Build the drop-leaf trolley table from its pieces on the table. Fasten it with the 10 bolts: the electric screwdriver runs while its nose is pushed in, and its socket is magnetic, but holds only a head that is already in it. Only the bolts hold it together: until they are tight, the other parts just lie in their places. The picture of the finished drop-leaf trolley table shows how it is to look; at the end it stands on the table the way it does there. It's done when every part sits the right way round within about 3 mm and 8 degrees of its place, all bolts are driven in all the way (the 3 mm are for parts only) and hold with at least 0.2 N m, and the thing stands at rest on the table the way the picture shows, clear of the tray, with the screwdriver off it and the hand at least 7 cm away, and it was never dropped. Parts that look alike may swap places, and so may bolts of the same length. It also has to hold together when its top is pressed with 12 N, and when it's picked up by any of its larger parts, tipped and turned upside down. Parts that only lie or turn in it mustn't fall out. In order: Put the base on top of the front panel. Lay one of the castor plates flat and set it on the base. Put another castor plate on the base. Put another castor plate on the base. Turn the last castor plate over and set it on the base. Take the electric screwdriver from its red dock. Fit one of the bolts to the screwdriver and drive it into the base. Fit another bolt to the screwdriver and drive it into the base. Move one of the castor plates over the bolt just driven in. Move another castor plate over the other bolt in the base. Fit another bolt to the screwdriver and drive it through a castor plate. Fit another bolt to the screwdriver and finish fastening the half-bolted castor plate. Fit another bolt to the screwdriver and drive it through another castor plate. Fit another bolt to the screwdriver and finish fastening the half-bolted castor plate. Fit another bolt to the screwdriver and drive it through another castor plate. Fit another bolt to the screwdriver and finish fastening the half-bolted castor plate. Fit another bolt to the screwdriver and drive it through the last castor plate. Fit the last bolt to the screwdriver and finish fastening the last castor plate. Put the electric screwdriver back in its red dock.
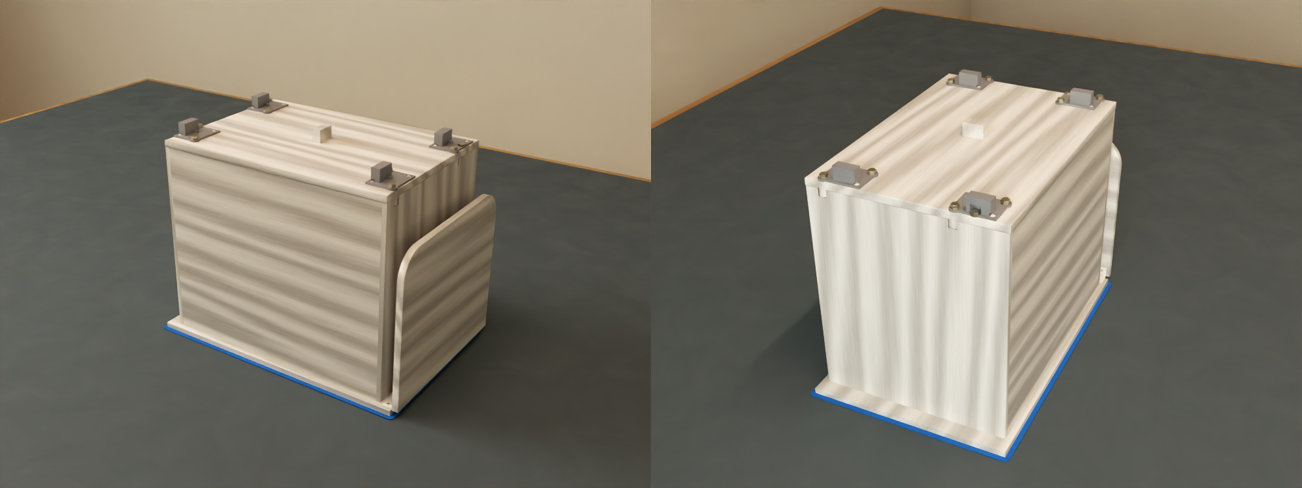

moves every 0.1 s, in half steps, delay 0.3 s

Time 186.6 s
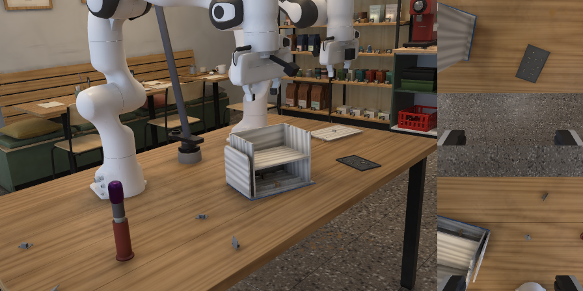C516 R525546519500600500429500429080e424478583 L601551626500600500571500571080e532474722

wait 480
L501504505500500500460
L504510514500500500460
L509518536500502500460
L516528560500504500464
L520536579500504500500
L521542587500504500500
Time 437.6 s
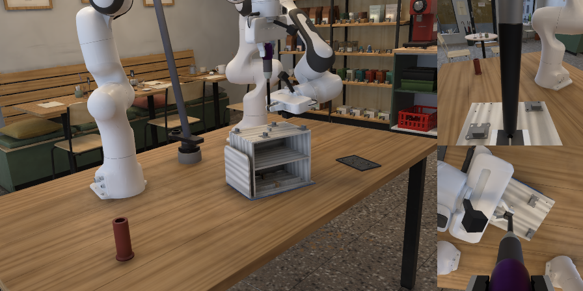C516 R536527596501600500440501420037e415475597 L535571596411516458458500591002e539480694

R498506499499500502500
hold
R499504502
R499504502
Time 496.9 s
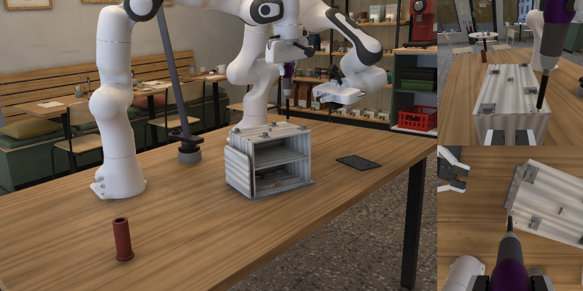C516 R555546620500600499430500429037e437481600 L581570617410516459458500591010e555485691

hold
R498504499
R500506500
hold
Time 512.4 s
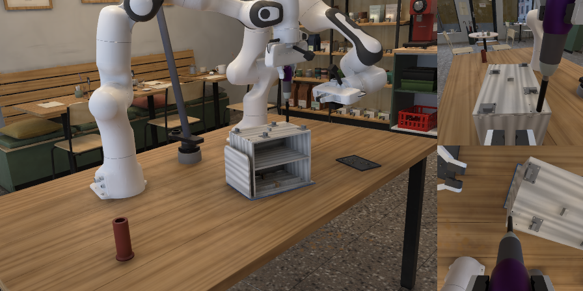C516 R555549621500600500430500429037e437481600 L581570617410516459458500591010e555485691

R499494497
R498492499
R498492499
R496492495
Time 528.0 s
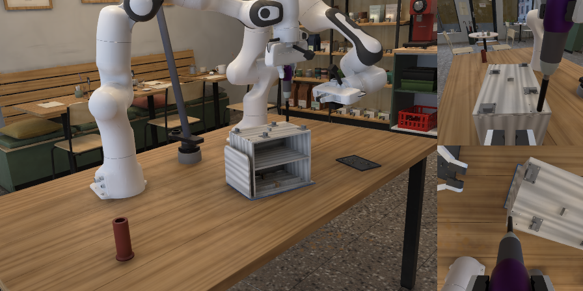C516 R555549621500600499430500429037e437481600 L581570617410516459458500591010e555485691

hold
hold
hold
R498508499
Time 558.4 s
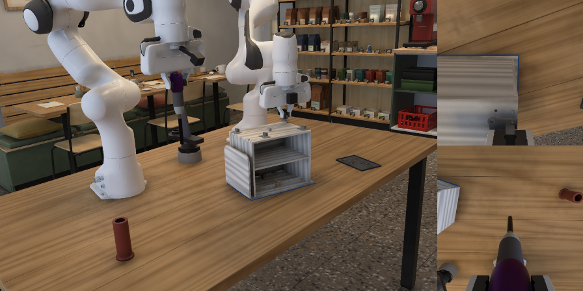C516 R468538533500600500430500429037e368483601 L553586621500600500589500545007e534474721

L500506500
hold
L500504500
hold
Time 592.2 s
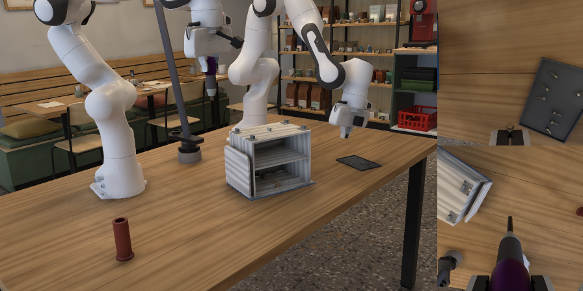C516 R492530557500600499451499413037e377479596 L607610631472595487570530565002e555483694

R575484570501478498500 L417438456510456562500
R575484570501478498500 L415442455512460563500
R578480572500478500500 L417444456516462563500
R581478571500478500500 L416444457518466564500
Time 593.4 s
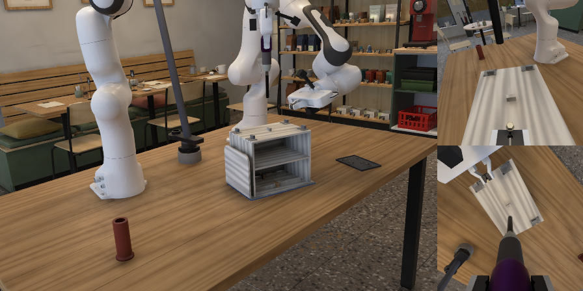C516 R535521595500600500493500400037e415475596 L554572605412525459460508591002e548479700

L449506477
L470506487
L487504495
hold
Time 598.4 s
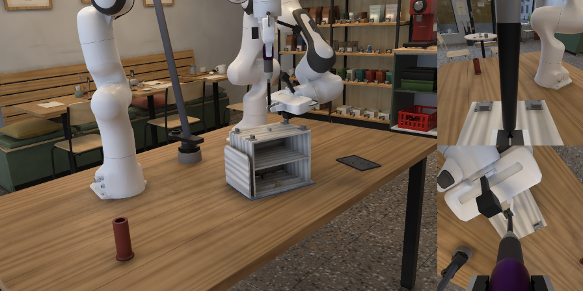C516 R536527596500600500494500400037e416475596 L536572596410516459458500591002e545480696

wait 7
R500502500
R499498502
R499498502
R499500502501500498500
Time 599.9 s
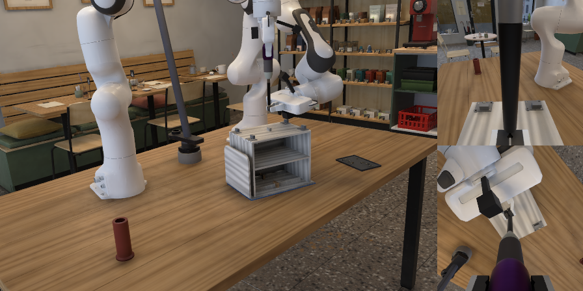C516 R536527596500600500494500400037e416475596 L535572596410516459458500591002e545480696

hold
hold
hold
hold
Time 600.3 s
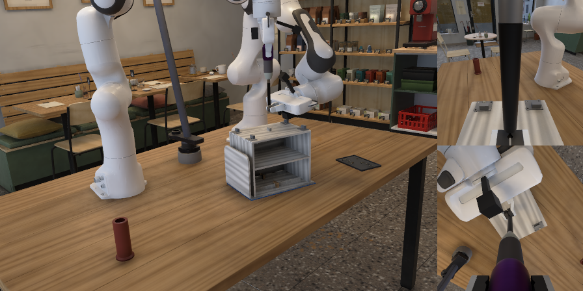C516 R536527596501600500494500400037e415475596 L535572596410517459458500591002e545480696

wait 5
R498500499
R498496499
R496498500
R496500500
R497502501
R500504500
R500506500
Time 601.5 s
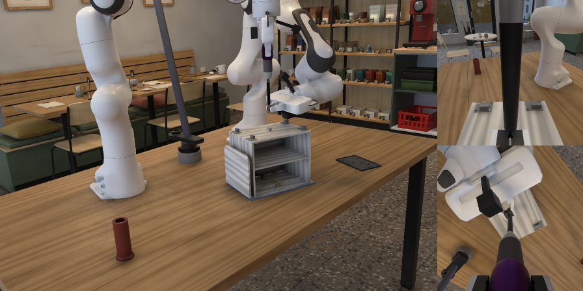C516 R536527596501600500494500400037e415475596 L535572596410516459458500591002e545480696

hold
hold
hold
hold
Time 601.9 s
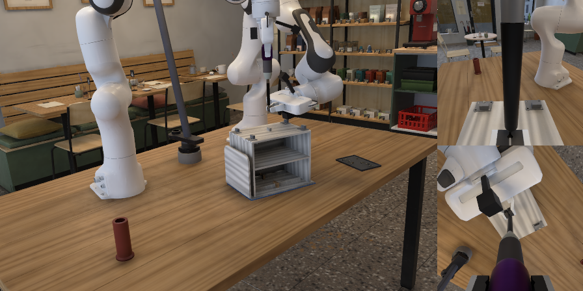C516 R536527596501600500494500400037e415475596 L535572596410517459458500591002e545480696

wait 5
R500502500
R500494500
R500486500
R500478500 L502500501
R498472499
R500474500
R501480498 L500502500
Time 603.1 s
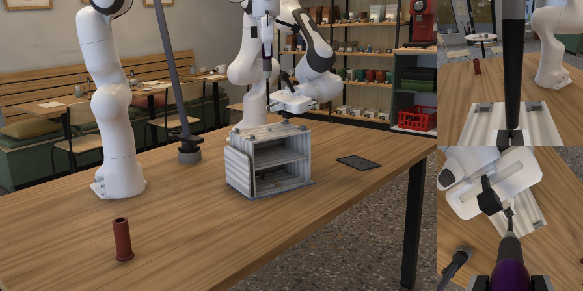C516 R535526596500600500494500400037e415475596 L535571596410516459458500591002e545480696

R501488498
hold
hold
hold
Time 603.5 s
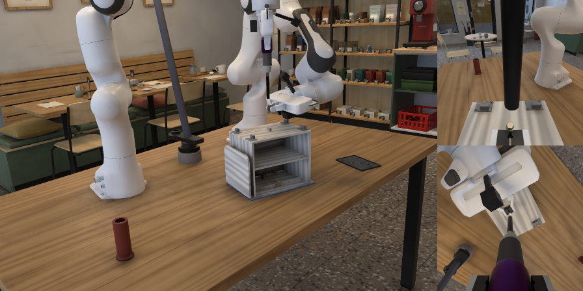C516 R535521596501600500494500400037e415475596 L536572596410516459458500591002e545480696

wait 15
R502502501
R503504502
R503504502
hold
hold
hold
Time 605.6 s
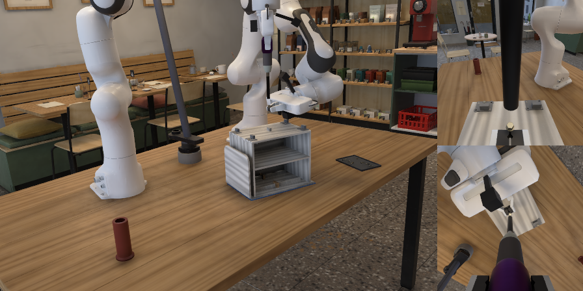C516 R536522596501600500494500400037e415475596 L535572596410516459458500591002e545480696

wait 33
R500500500
R501508498
R501516498
R499522497
R498518499
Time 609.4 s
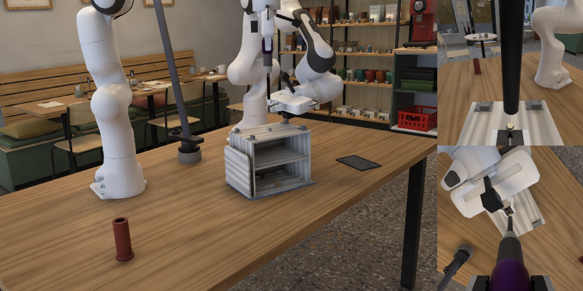C516 R536522596501600500494500400037e415475596 L535572596410516459458500591002e545480696

R498512499
R500506500
R500502500
R500502500
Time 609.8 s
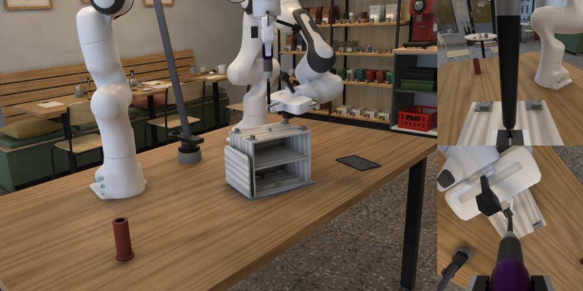C516 R536527596501600500494500400037e415475596 L535572596410516459458500591002e545480696

R500502500
hold
L500498500
R500500500
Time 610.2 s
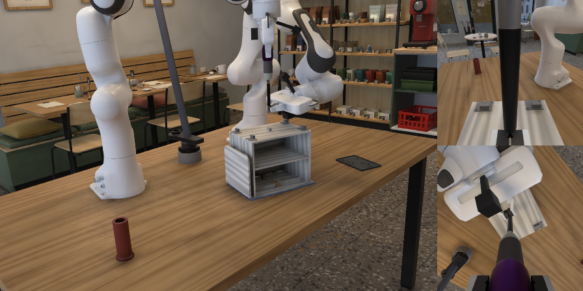C516 R536528596501600500494500400037e415475596 L536572596410516459458500591002e545480696

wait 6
L500498500500500500514
L500500500500500500508
hold
hold
R500498500 L500500500500500500497
hold
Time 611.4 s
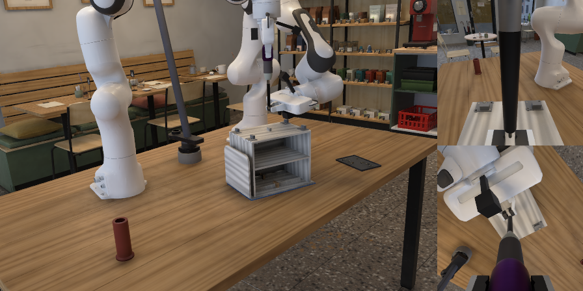C516 R536528596500600500494500400037e415475596 L535571596410516459458500591015e545480696

L500500500500500500505
hold
hold
hold
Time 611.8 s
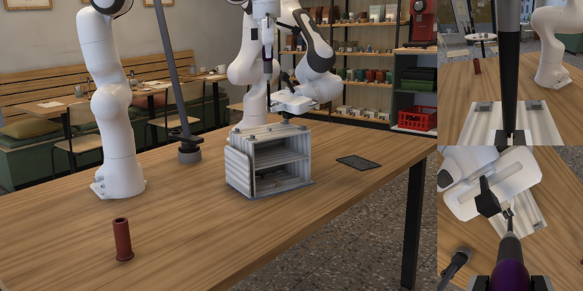C516 R536528596501600500494500400037e415475596 L535572596410517459458500591005e545480696

hold
L505498503
L513498505
R496496500 L528496512
R490496501 L543496521
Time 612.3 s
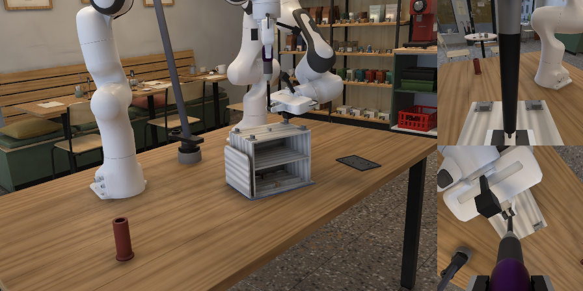C516 R536528596501600500494500400037e415475596 L535572596410516459458500591010e545480696

R470498499 L543496521
R446508494 L530496516
R422518491e421498488 L517496507
R403526491 L508498502
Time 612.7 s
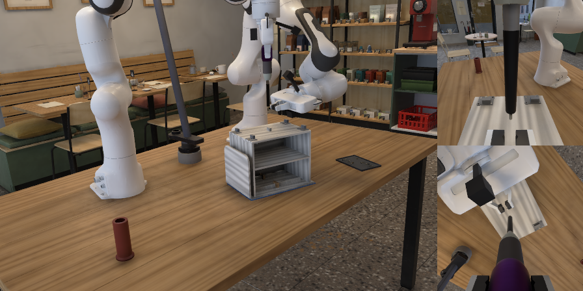C516 R535528596501600500494500400037e414475596 L541571598411517459458500591010e546480697

R411540494 L500500500
R438558498
R471560502
R490544501 L500500500
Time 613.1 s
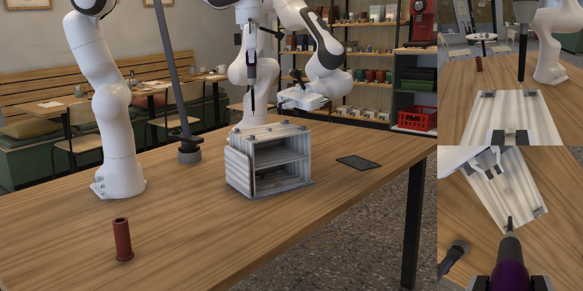C516 R520532594501600500494500400037e399474594 L546570600411517459458500591010e547480698

R499522502
R500508500
L500500500
hold
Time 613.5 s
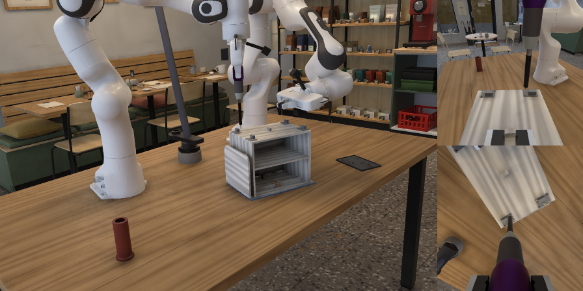C516 R511543594501600500494500400037e391475594 L545570600410516459458500591010e547480698

hold
hold
hold
hold
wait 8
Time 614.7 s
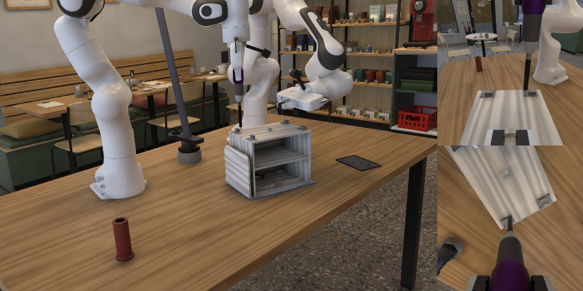C516 R511544594501600500494500400037e392475594 L545570600410516459458500591010e547480698

hold
hold
hold
hold
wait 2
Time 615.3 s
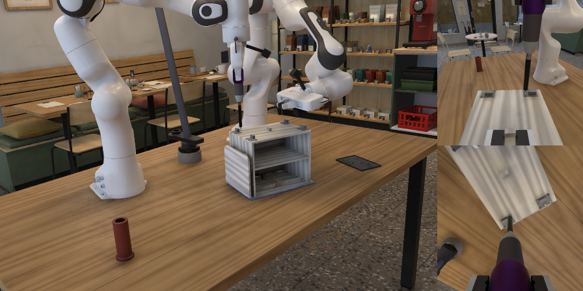C516 R511544594501600500494500400037e392475594 L545570600410516459458500591010e547480698

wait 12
R500500500
R498506499
R498510499
R498508499
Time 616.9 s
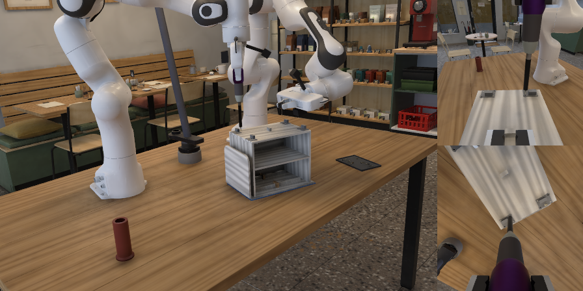C516 R511544594501600500494500400037e392475594 L545570600410516459458500591010e547480698

R500504500
R500504500
R500504500
R498502499
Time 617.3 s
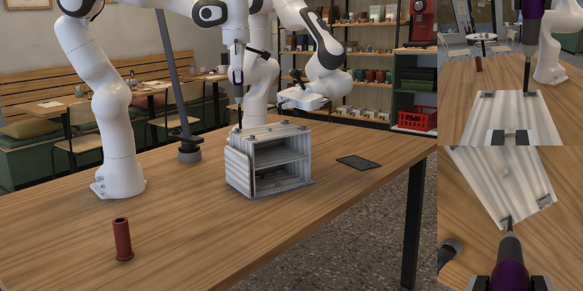C516 R511546594501600500494500400037e392475594 L545570600410516459458500591010e547480698

R498502499
R500500500
hold
hold
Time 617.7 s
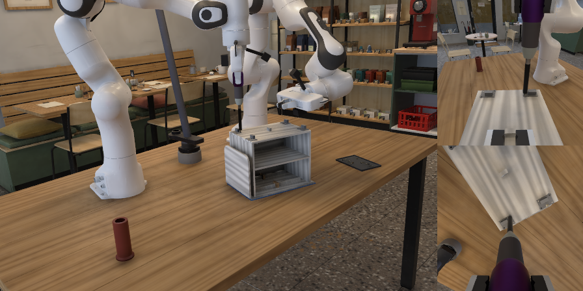C516 R511547594501600500494500400037e392475594 L545570600410516459458500591010e547480698

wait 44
L502500501
R499500502 L510498503
R499504502 L523496509
R499508502 L546494520
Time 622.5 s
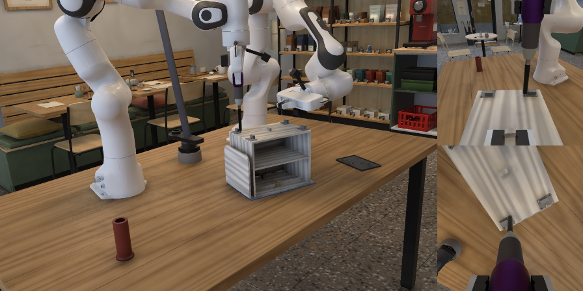C516 R511547594501600500494500400037e392475594 L545570600410516459458500591010e547480698

R499510502 L567492532502500497500
R499512502 L582504539503500488500
R500512500 L585518541504502477503
L588540540508502467503
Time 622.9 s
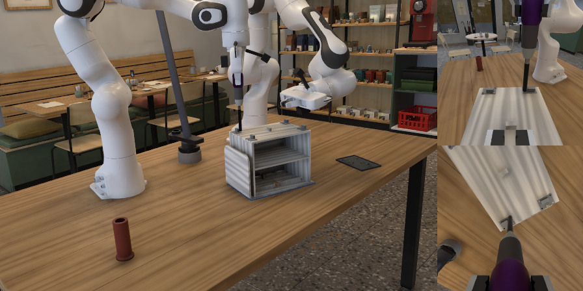C516 R511548594501600500494500400037e392475594 L550570603410517459458500591010e549480698

R498510499 L589552534511504458503
L587560530514504453496
L583562528515504451500
R498510499 L583566528515506451500
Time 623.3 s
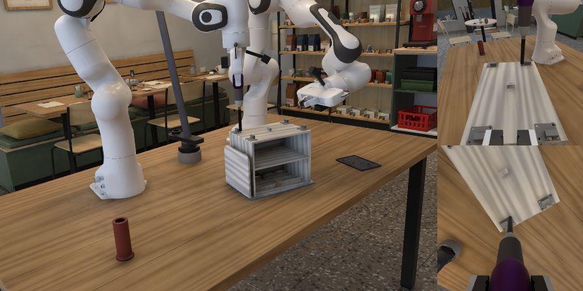C516 R511549594501600500494500400037e392475594 L568573611414531460459503591013e551480700

L581568527515506451500
L581568527515506451500
R500510500 L582568530515508451500
L585570534518508450500e504512474
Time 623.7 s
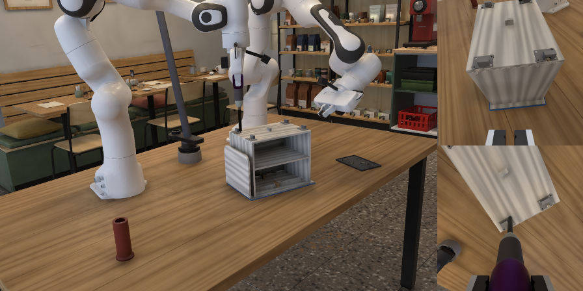C516 R511549594501600500494500400037e392475594 L586586617428562467464508593008e554481699

R500512500 L584568535518508450500
L583568533518510450500
L584568531517510452500
L580570526519510453500
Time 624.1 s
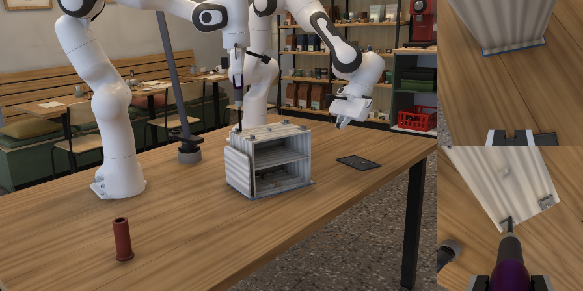C516 R511549594501600500494500400037e392475594 L604601624452585479472508596008e556483695

L575572526519508456500
L554576518513506466500
L534576513509504477500
R498512499 L515562506
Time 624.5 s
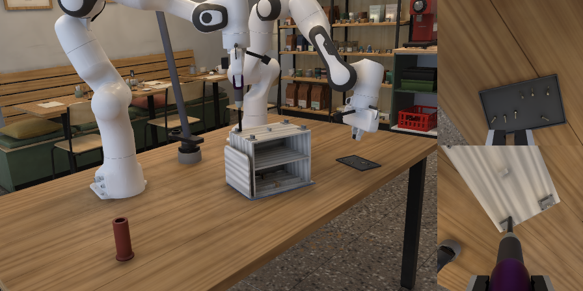C516 R511549594501600500494500400037e392475594 L622615631482598492481504598008e559488687

L506540501501500494500
L502518501
L498508499
R500512500
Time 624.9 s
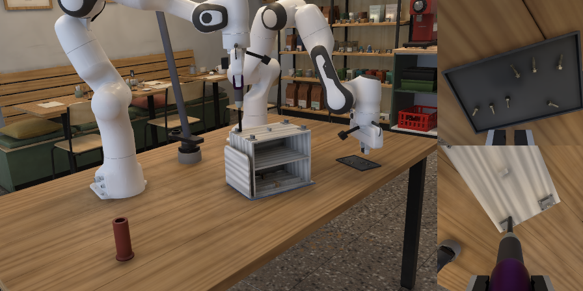C516 R511549594501600500494500400037e392475594 L630630634498600500485499599008e563496678

hold
hold
R498512499
hold
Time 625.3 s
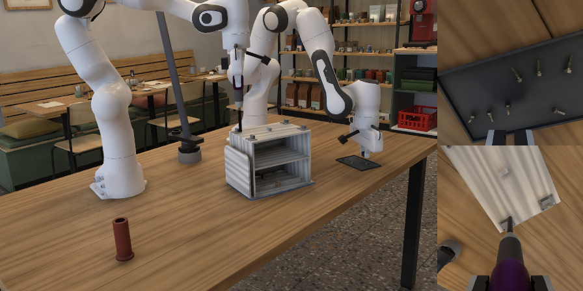C516 R511550594501600500494500400037e392475594 L631632634500600500484500599008e564497676

hold
hold
hold
hold
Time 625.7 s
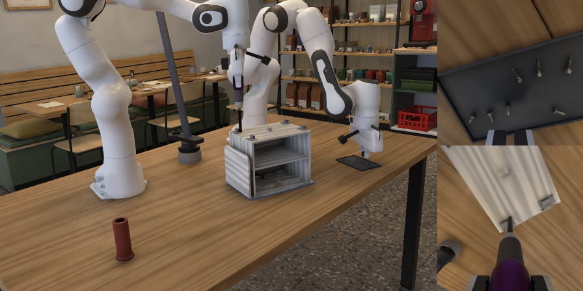C516 R511550594501600500494500400037e392475594 L631632634500600500484500599008e564497676

hold
hold
hold
hold
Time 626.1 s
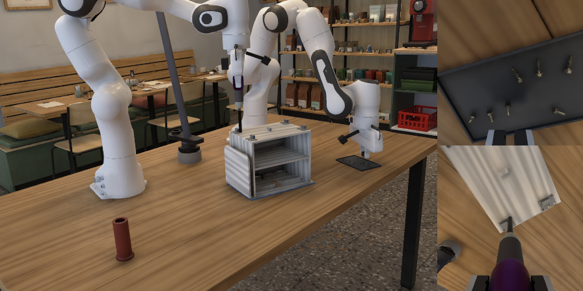C516 R511550594501600500494500400037e392475594 L631632634500600500484500599008e564497676

hold
hold
hold
R497510501500502500500
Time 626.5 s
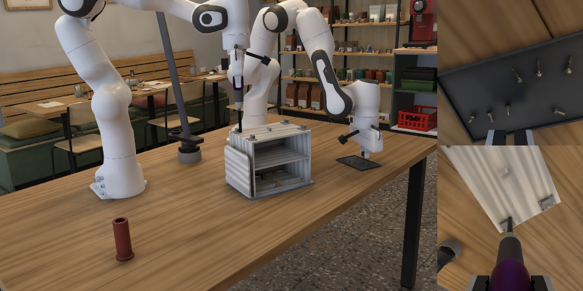C516 R511550594501600500494500400037e392475594 L631632634500600500484500599008e564497676

hold
hold
hold
R500508500
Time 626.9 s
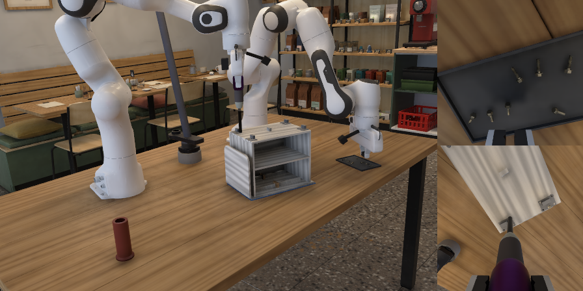C516 R511550594501600500494500400037e392475594 L630632634500600500484500599008e564497676

hold
hold
hold
R498510499
hold
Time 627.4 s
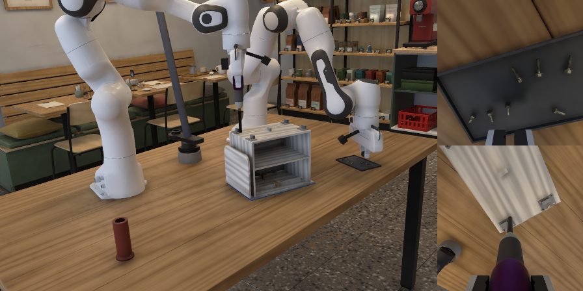C516 R511550594501600500494500400037e392475594 L630632634500600500484500599008e564497676

hold
hold
hold
hold
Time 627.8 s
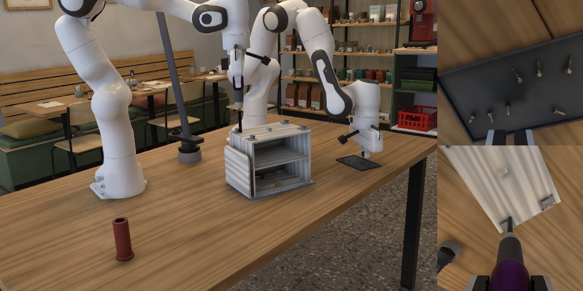C516 R511550594501600500494500400037e392475594 L631632634500600500484500599008e564497676

hold
hold
hold
hold
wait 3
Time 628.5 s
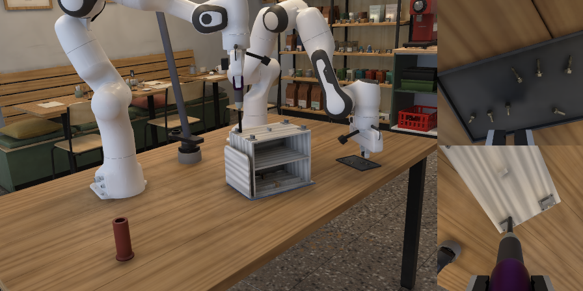C516 R511550594501600500494500400037e392475594 L631632634500600500484500599008e564497676

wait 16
L500502500
R500504500 L500508500
R500498500 L499518497500498500500
R500494500 L499526497
R500490500 L500528500500498500500
R500476500 L502520501
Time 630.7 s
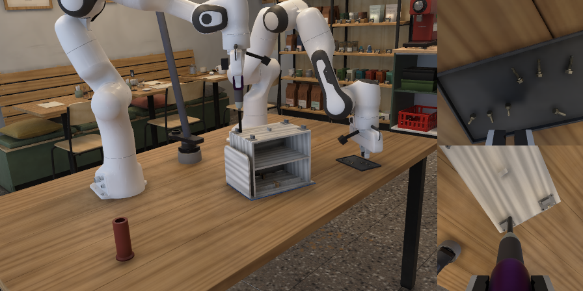C516 R511550594501600500494500400037e392475594 L631633634500600500484500599008e564498676

R499464502 L503510499
R499466502
R499478502 L499502502
R500486500
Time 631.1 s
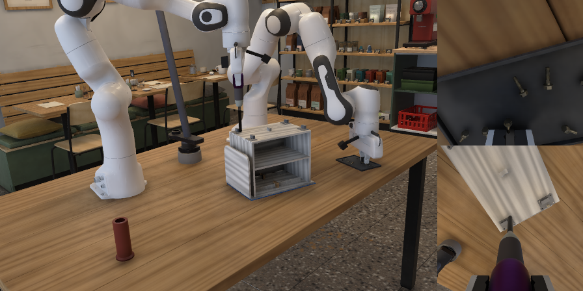C516 R511547594501600500494500400037e392475594 L631638634500600500483500599008e566501674

hold
hold
L500500500500500500492
hold
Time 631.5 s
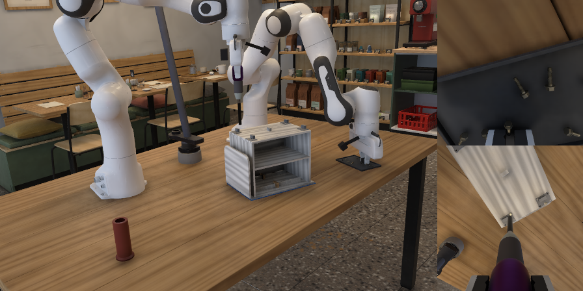C516 R511542595501600500494500400037e391475594 L631638634500600500483500599008e566501673

hold
hold
hold
hold
